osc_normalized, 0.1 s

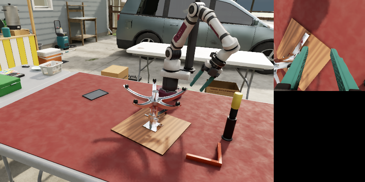R 263 182 195, -8 -46 -89, -23 87 -43, 47. Camera 1217 218 557, -86 -32 -40, -36 93 3

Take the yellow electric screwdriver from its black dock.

[0.002, 0.067, -0.022, -0.082, 0.059, 0.221, -0.29]
